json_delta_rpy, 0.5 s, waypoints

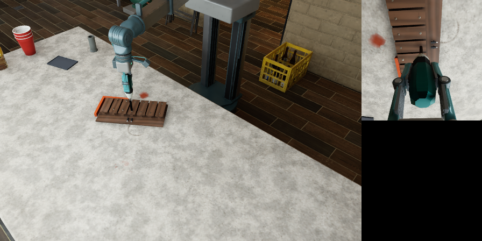R 873 227 168, 2 2 -100, 80 60 2, 33. Base. Camera 1465 1122 936, -52 -51 -68, -70 72 0

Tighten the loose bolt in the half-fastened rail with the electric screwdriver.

{"arm": {"position": {"x": 0.1, "y": -0.6, "z": -4.4}, "rotation": {"roll": -0.3, "pitch": 0.4, "yaw": 0.0}, "grip": 0.16}}
